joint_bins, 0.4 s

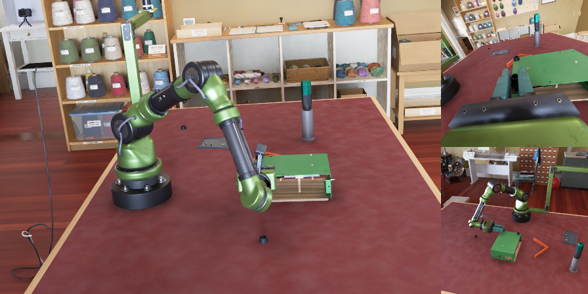R joints 33 55 -11 96 -1 144 -39, 332 -77 102, -1 100 -8, 100 1 1, 20. Camera 380 -1506 680, -9 94 -34, 99 7 -8

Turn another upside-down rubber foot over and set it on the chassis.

119 124 118 132 136 119 132 0
